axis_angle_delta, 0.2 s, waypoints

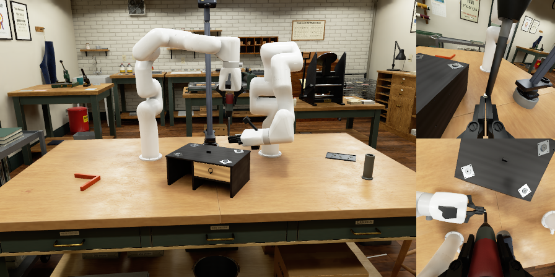R 262 81 340, 0 -3 -100, -21 -98 3, 36. L 268 100 153, -38 -91 -17, -92 35 18, 2. Camera 1756 -84 585, -96 4 -27, 5 100 -1

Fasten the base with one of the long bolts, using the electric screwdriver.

right position: 0.0 0.0 0.0; rotation: -0.67 0.58 0.46 0.1; gripper: 0.0
left position: 0.0 0.0 0.1; rotation: 0.39 0.91 0.13 0.6; gripper: 0.0
